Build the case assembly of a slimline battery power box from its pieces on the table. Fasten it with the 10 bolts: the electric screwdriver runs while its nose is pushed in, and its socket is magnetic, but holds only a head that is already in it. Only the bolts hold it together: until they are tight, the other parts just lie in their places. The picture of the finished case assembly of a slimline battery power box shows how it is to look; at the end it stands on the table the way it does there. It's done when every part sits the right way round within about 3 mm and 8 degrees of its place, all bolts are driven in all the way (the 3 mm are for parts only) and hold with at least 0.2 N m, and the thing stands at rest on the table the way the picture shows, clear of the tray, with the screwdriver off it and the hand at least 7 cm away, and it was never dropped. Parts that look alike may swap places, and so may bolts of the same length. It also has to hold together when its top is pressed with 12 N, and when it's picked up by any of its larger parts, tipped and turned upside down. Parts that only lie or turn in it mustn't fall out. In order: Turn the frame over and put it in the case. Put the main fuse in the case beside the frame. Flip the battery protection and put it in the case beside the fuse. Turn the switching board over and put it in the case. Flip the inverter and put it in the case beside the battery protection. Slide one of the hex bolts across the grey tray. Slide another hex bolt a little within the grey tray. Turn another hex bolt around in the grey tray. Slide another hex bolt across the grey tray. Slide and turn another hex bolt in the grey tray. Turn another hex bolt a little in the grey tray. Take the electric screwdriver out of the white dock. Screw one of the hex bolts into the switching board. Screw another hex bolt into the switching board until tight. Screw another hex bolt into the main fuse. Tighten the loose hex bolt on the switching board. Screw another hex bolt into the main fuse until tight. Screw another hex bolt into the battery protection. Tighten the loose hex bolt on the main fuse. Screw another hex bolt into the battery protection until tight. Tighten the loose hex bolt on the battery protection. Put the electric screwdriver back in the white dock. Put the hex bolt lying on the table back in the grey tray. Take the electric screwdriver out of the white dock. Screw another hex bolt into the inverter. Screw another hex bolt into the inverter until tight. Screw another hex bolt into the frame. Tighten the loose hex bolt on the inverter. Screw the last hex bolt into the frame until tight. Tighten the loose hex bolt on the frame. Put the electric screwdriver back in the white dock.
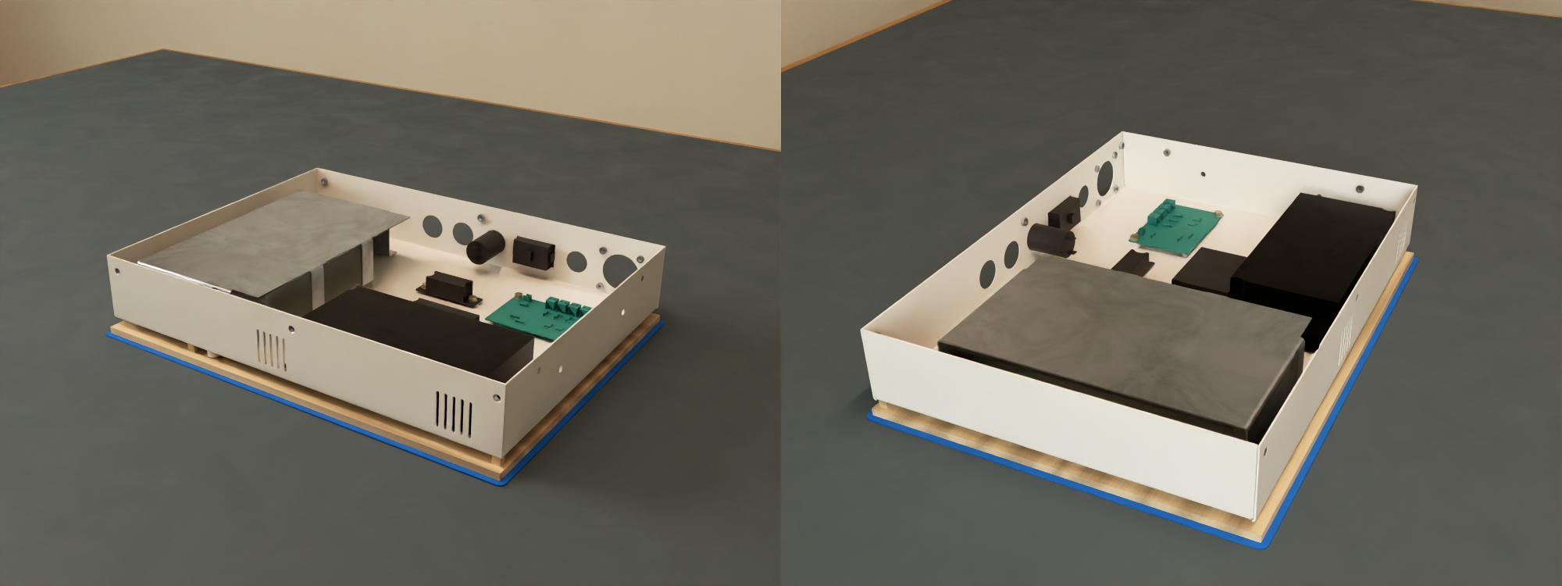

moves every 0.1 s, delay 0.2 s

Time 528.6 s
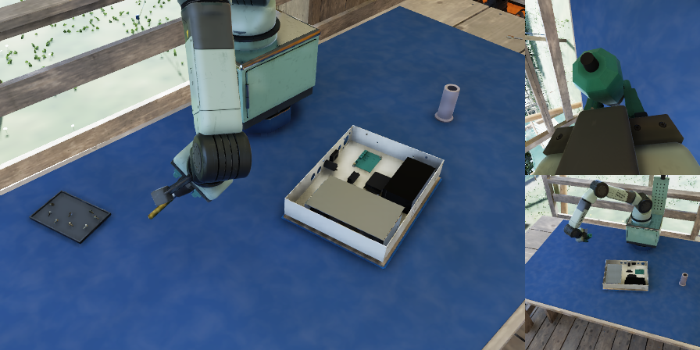C543 R463671429467574558562563454038e480573456

R446505512500515509500
R448506515500514509500
R448507517501514509500
R450511518501515509500
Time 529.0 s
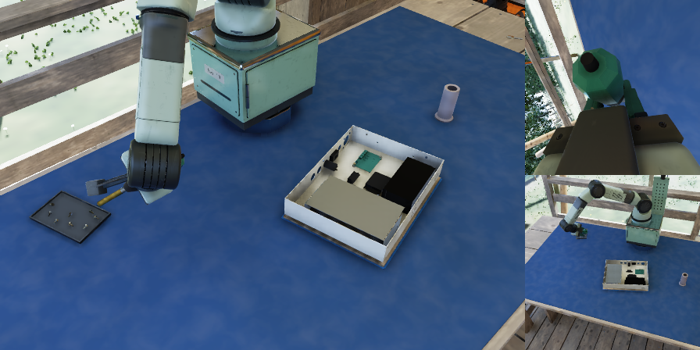C543 R441674434471571564542570442038e470578456

R453517518502515509500
R461527514502514509500
R471537509502513508500
R481540504502511507500
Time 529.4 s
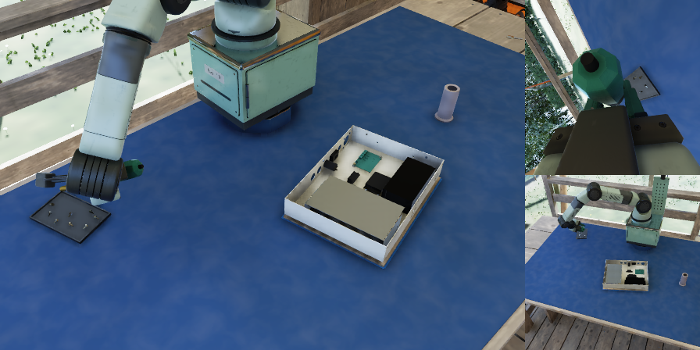C543 R421681441477566572519575437038e460589455

R488537502502509505500
R493529500501505503500
R497522499501503502500
R499513499
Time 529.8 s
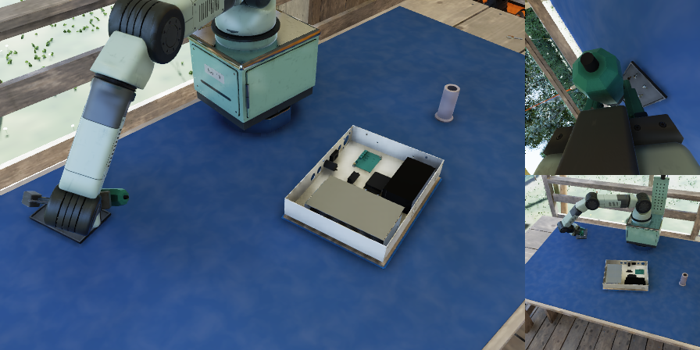C543 R415697443482562576505578438038e455609453

hold
R500500499
hold
hold
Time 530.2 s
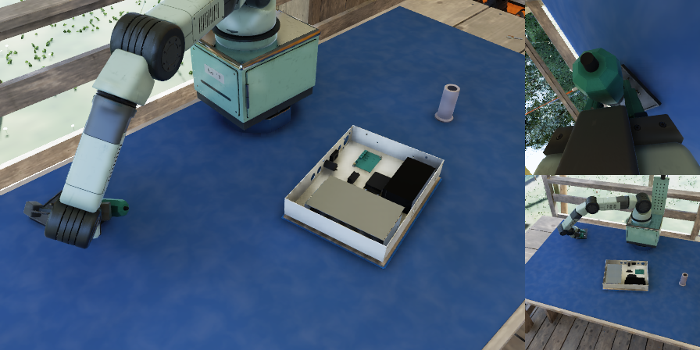C543 R414700442483561577503579438038e455613453

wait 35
R499501500
R497503501
R496504502
R496502502
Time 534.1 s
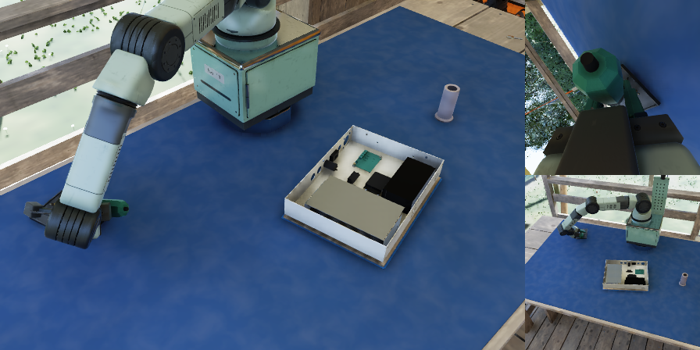C543 R414701442483561577503579438038e455614453

R496501502
R494500502
R494499503
R495499503
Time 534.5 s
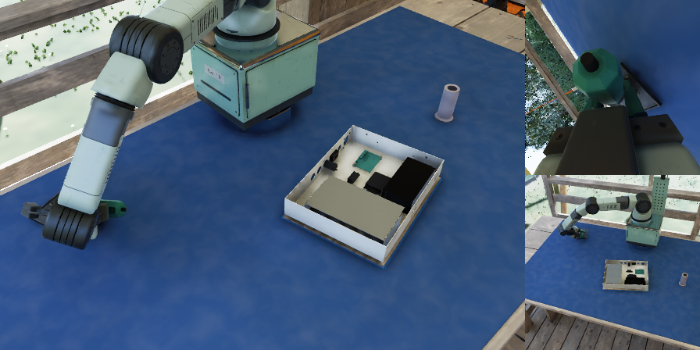C543 R412702443482561577503579438038e454615454

hold
R499500500
R501499499
R503499499
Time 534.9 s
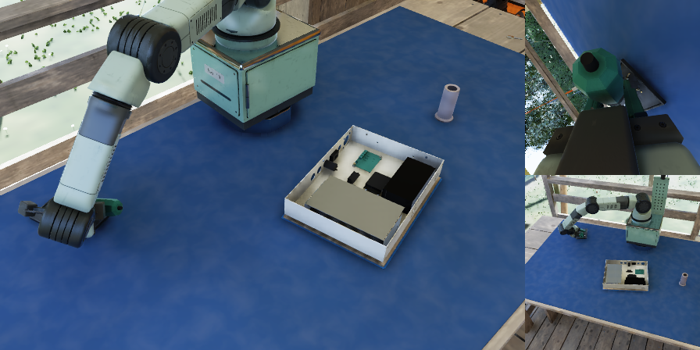C543 R411702444482561577503579438038e453615454

R506497497
R508495496
R507495496
R504497498
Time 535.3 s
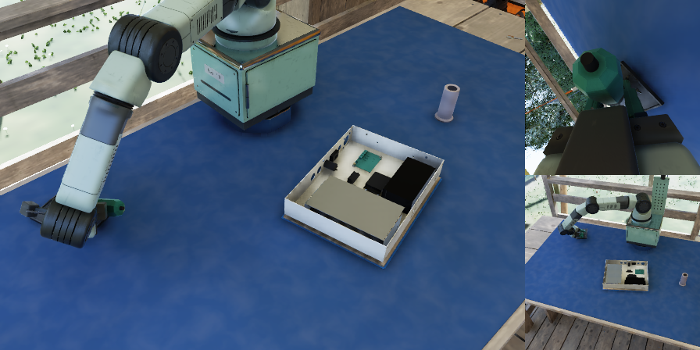C543 R413701443482561577503578438038e454614454

hold
hold
hold
hold
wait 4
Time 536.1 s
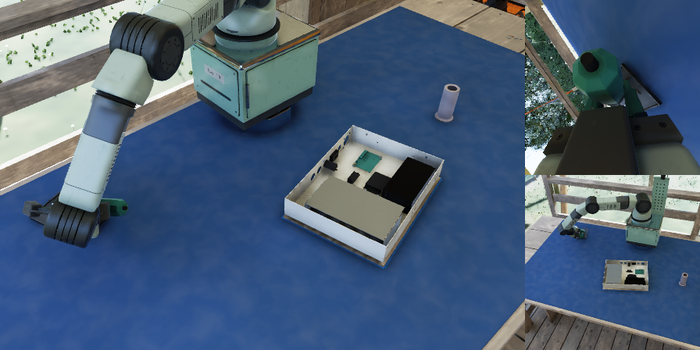C543 R414701443483561577503578438038e455613453

hold
hold
hold
hold
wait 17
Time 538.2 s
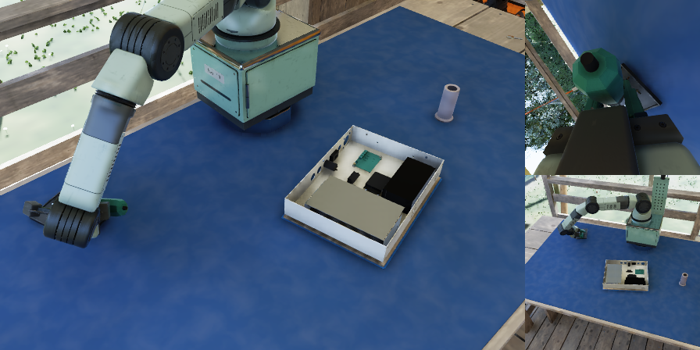C543 R414701443483561577503578438038e455613453

hold
hold
hold
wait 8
R501494499
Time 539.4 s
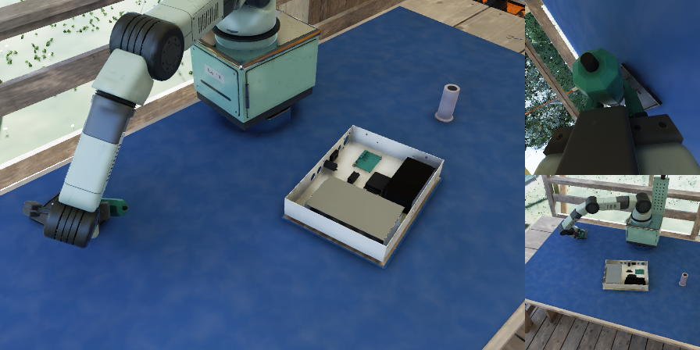C543 R414701443483561577503578438038e455613453

R503483499499498498500
R506470498498496496500
R510459497497494494500
R518456494497492492500
R530459490497490490500
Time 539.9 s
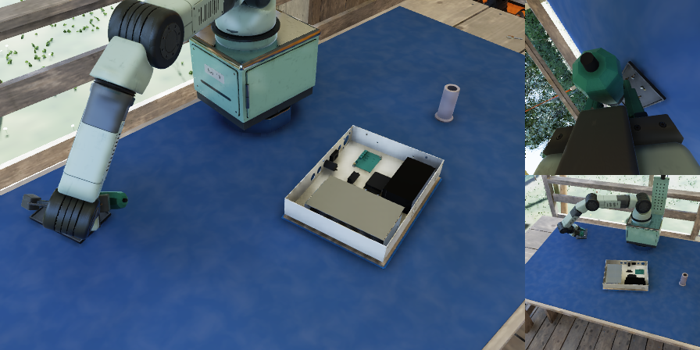C543 R415692442482564575508577437038e456600454

R540469486497489489500e515462506
R547478482498489489500
R552484479498489489500
R553490480499490489500
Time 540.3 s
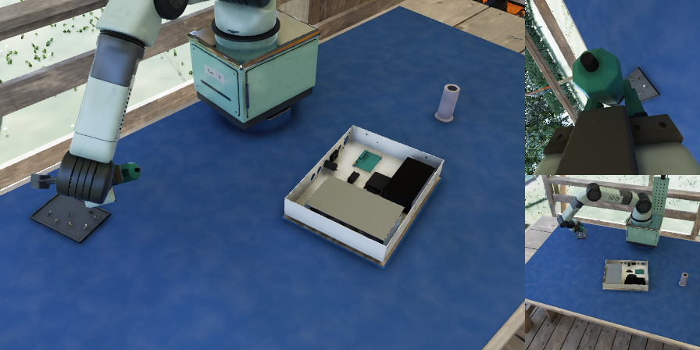C543 R429677438480570569529571436038e463583457

R553492483499490489500
R553491486499489489500
R555490489499489489500
R555490494500490489500
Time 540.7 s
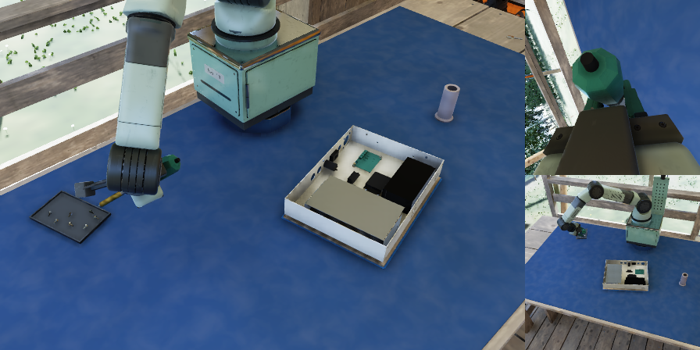C543 R452673430481574564549564441038e472578456

R555490497500490489500
R557491500501489488500
R559493502501489488500
R557495505502489489500
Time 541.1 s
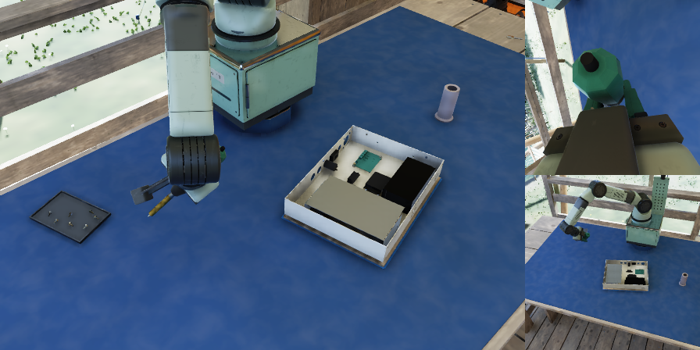C543 R475669428483578561568554450038e480573456

R557494507502489489500
R555493511503489489500
R552492514503489489500
R552492517504489489500
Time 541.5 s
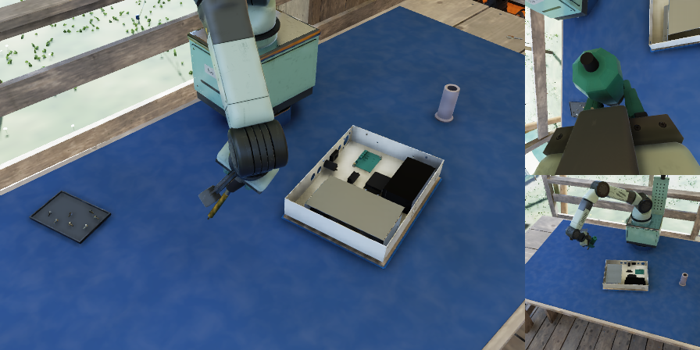C543 R500666430486578560583543464038e488571456

R552493520504489489500
R549495525505489489500
R545496529505489490500
R545497533506489490500
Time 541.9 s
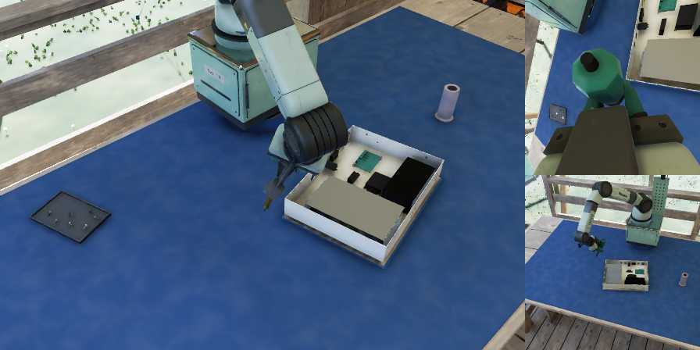C543 R521664438488577562593530481038e494569457

R542497534506490490500
R541497537506489490500
R537500538506489491500
R533507538507489491500
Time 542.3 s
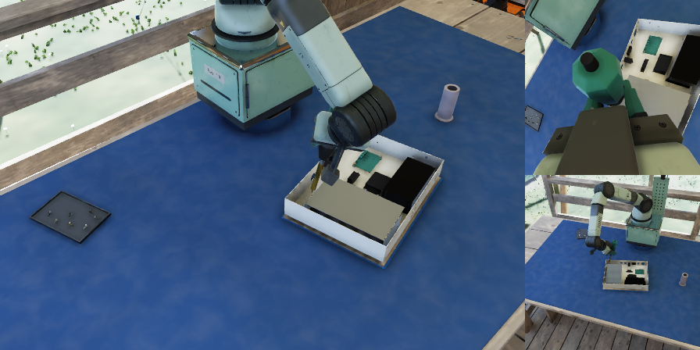C543 R540663452489574567599517498038e501569457

R524517531508489491500
R513527517507491493500
R504531507505494495500
R501524502
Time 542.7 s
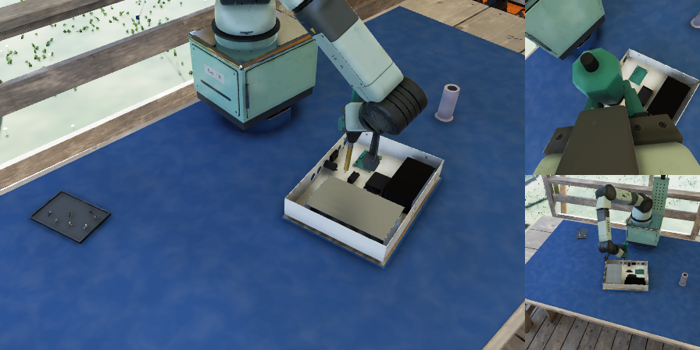C543 R552668467486568572599503516038e506577454

R500515500500499499500
R500507499
hold
hold
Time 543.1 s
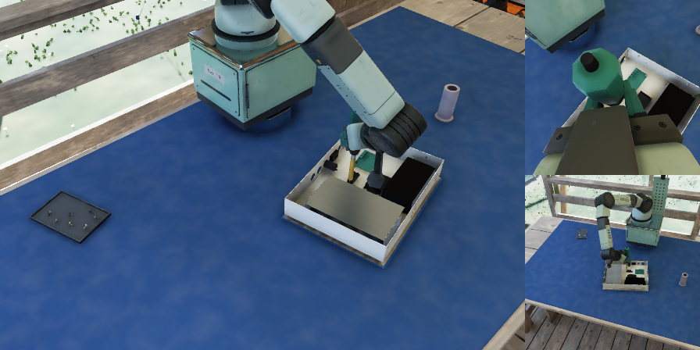C543 R553677468486567573598499520038e508583451

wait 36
R499499500
R498498500
R498499499
R499500499
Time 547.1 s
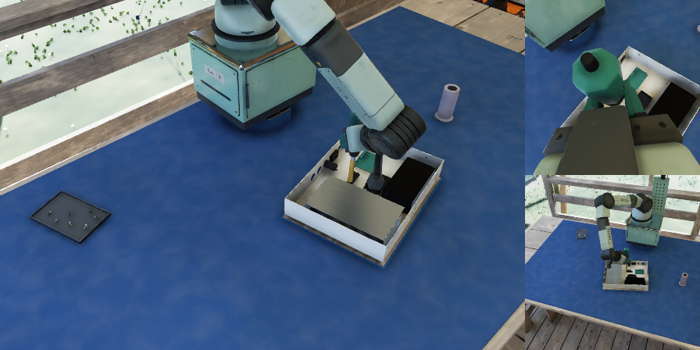C543 R553677468486567573598499520038e507583451

R500501500
R501501501
hold
R501499501
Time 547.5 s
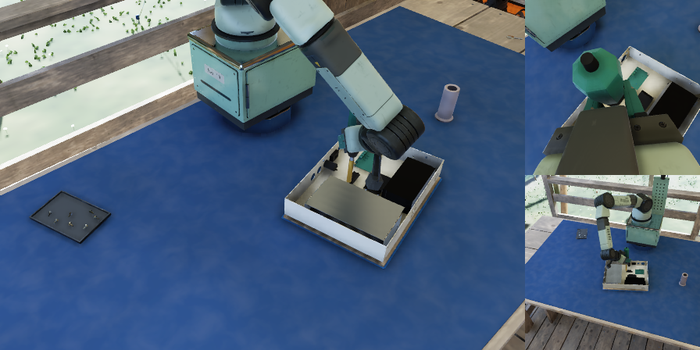C543 R552678467486567573598499520038e507583451

hold
R500500500
R500501499
R500502499
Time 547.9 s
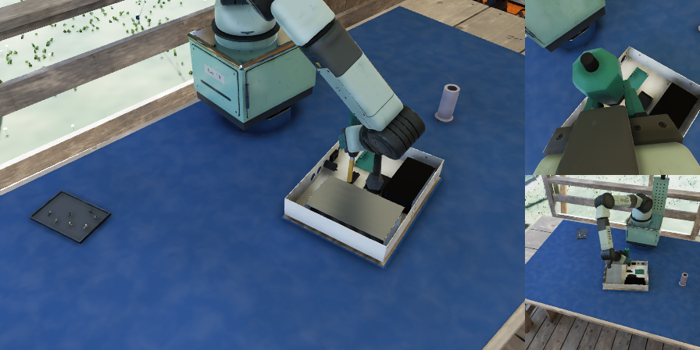C543 R553678468486567573598499520038e507583451

hold
hold
R500499500
hold
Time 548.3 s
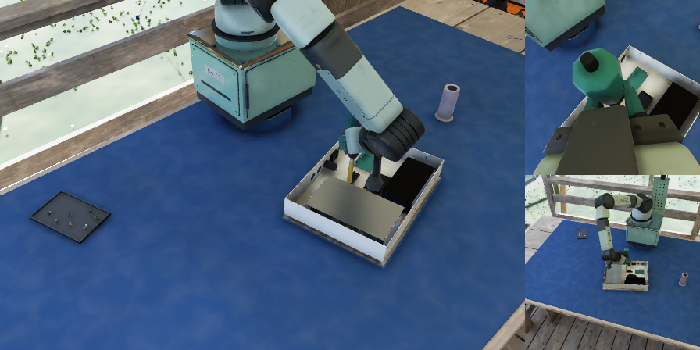C543 R553679468486567573598499520038e508584451

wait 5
R501500500
hold
R500501500
R500501500
R500501500
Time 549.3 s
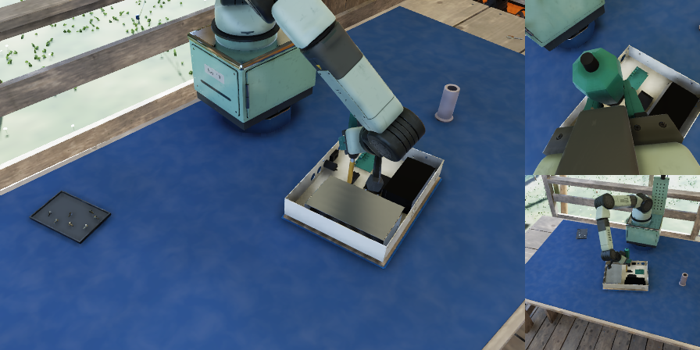C543 R553679468486567573598499520038e508584451

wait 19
R500500500
R500502500
R500503500
R500504500
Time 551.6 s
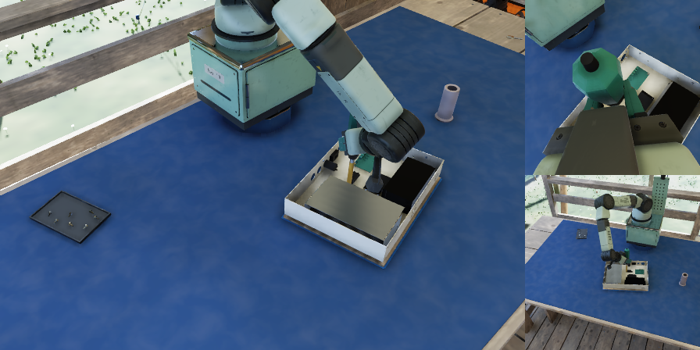C543 R553679468485567573598500520038e508584451

R500504500
hold
hold
hold
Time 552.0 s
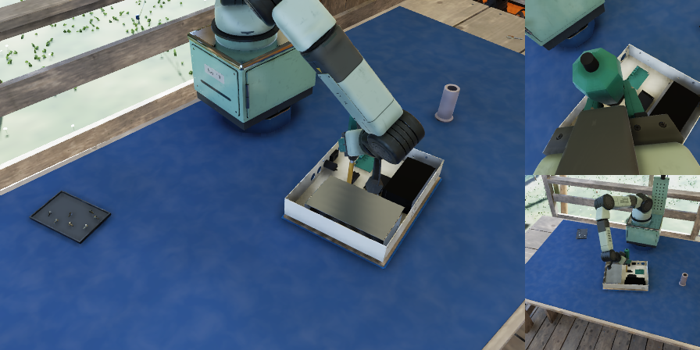C543 R553680468485566573598500520038e508585451

hold
hold
hold
hold
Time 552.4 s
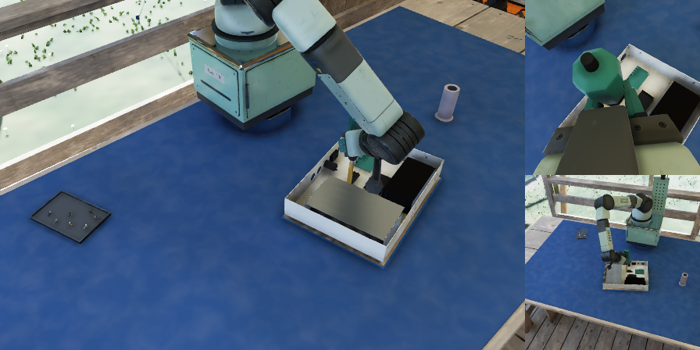C543 R553680468485566573598500520038e508585451

hold
hold
hold
hold
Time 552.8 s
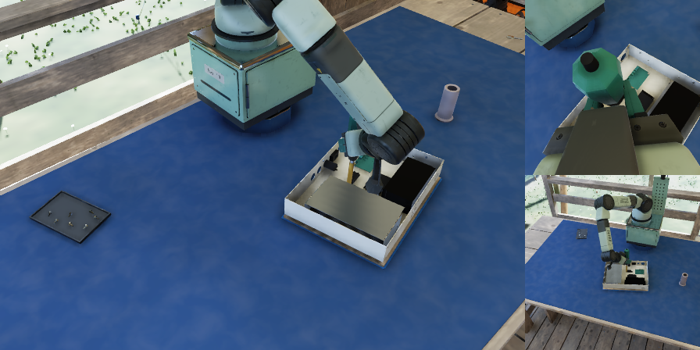C543 R553680468485566573598500520038e508585451

hold
hold
hold
hold
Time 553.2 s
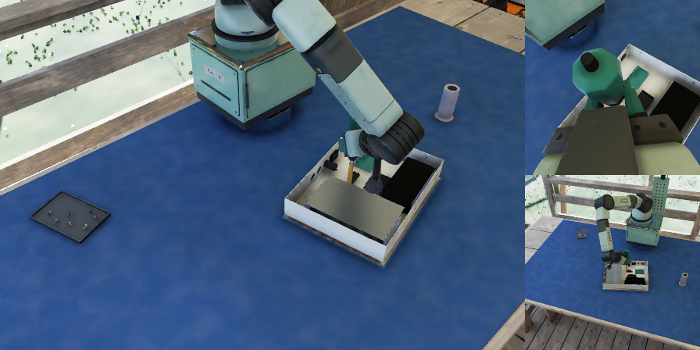C543 R553680468485566573598500520038e508585451

hold
hold
hold
hold
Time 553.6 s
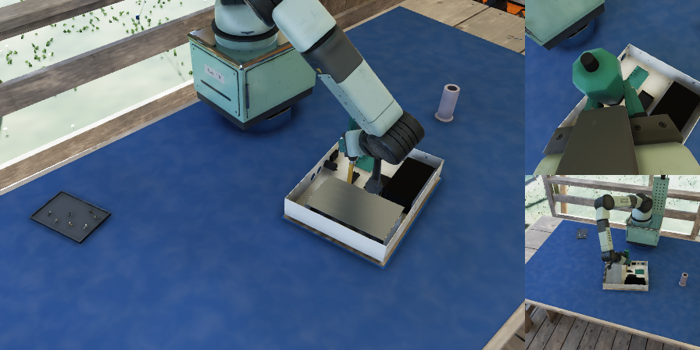C543 R553680468485566573598500520038e508585451

hold
R500501500
R500498500
R500495500
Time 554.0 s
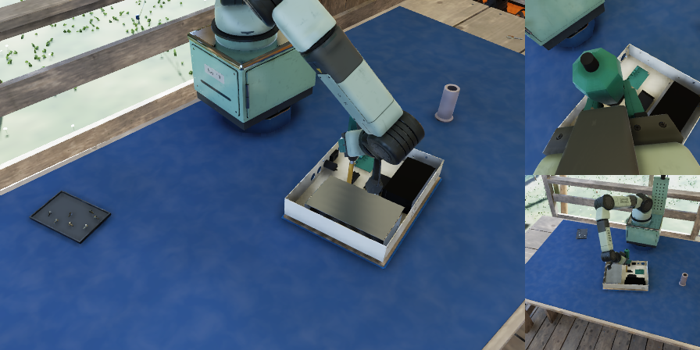C543 R553680468485566573598500520038e508585451

R500494500
R500491500
R500490500
R500492500
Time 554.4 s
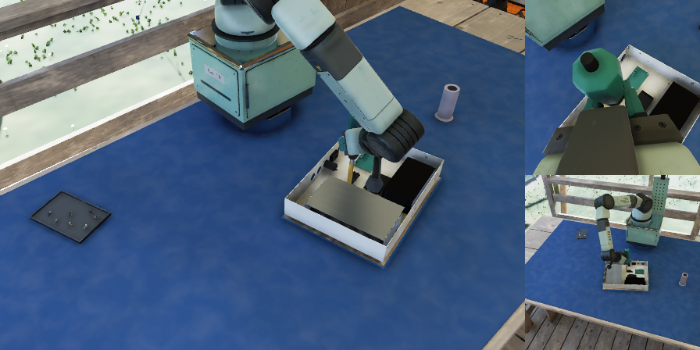C543 R553679468486567573598499520038e508583451

R500496500
hold
hold
hold
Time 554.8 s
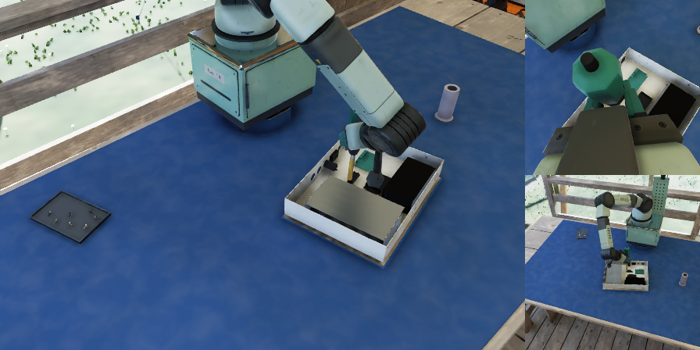C543 R553676468486567573598499520038e507582452

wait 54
R501493502501502500500
R503486507501505500500
R508486518500509500500
R514493531500512500500
R514501534500513500500
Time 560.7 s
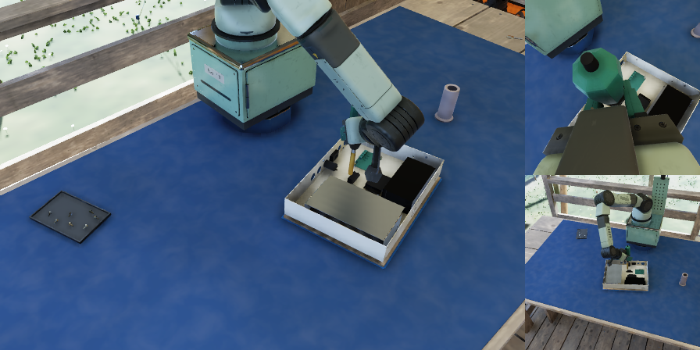C543 R554672472491566574599499513038e505578453

R510506528500512500500
R506509518500509500500
R503512508501505500500
R501510502501502500500
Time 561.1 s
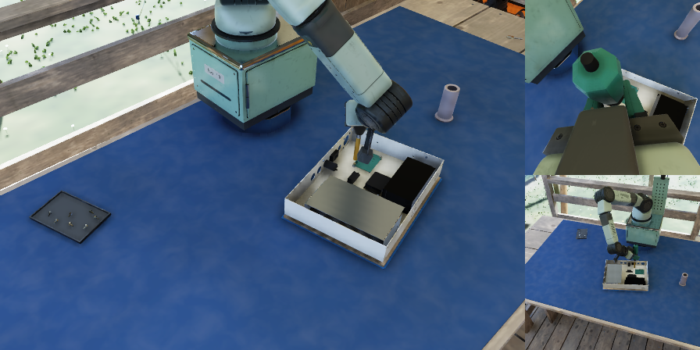C543 R559675484503567575600500496038e504576454

R500504500500501500500
hold
hold
hold
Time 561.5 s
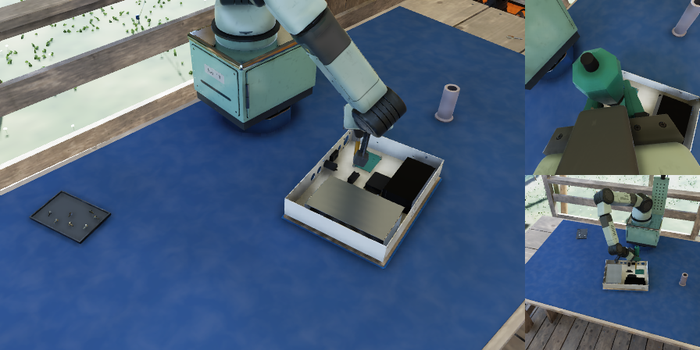C543 R559677484505566575600500494038e503578453

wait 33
R500501500
R500502500
R500503500
R500502499
hold
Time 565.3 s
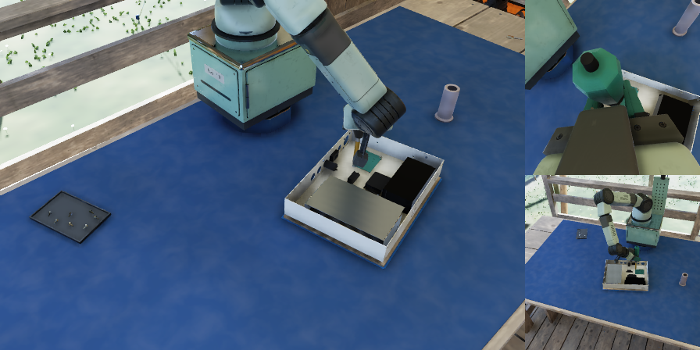C543 R559678484505566575600500494038e504578453

R500500500
hold
R500499500
hold
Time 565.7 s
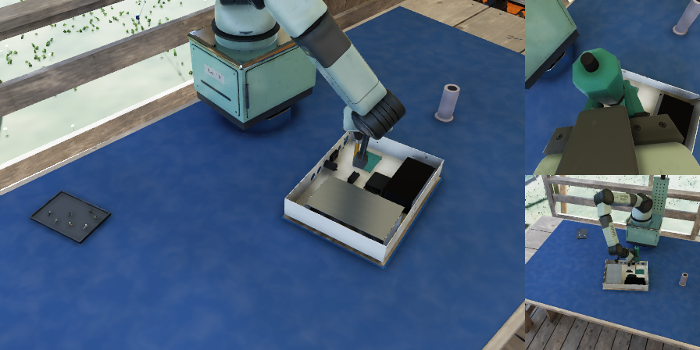C543 R559679484505566575600500494038e504579452

hold
hold
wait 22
R500501500
R500503500
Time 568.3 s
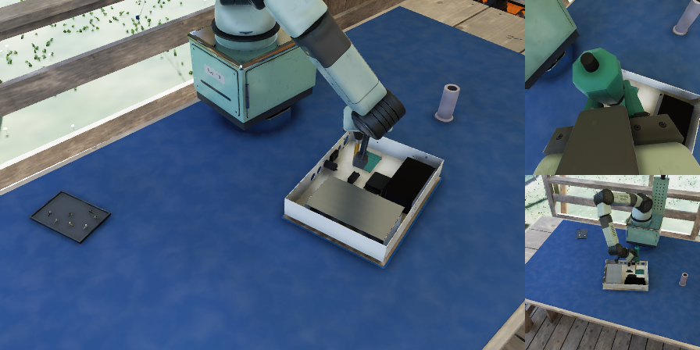C543 R559679484505566575600500494038e504579453

R500503500
R500503500
R500503500
R500503500
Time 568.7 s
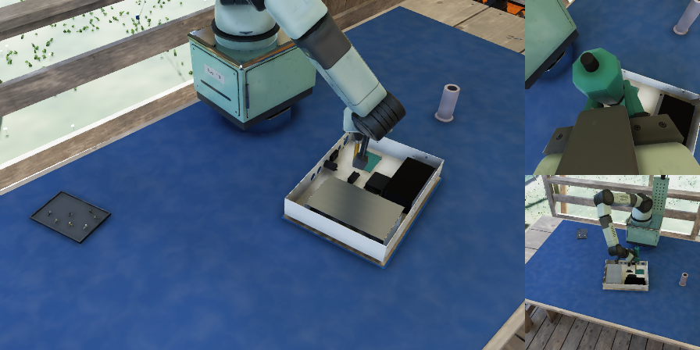C543 R559679484505566575600500494038e504579452

hold
R500502500
hold
R500502500
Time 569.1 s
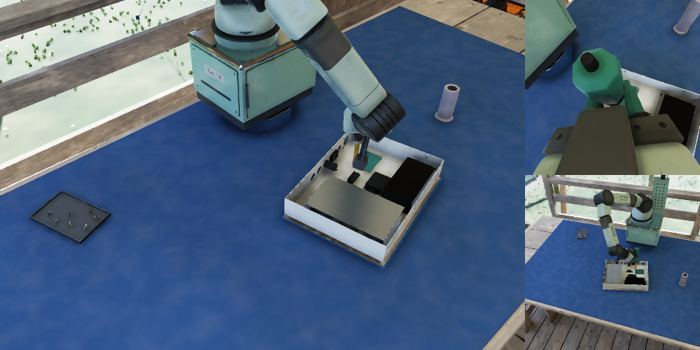C543 R559680484505566575600500494038e504580452

hold
R500503501
hold
hold
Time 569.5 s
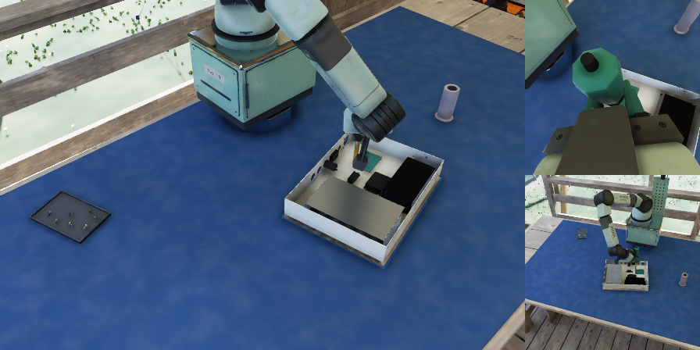C543 R559680484505566575600500494038e504580452

hold
hold
R500502500
hold
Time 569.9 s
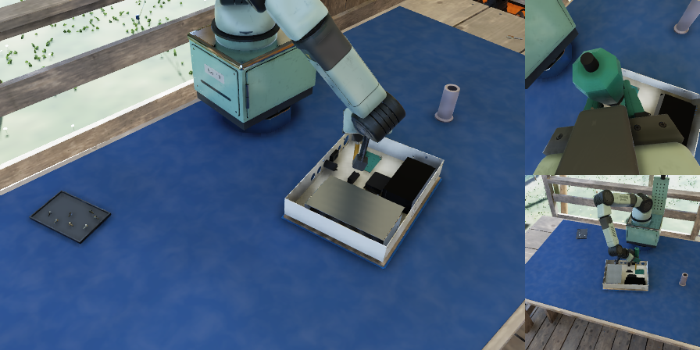C543 R559680484505566575600500494038e504580452

hold
hold
hold
R500503500
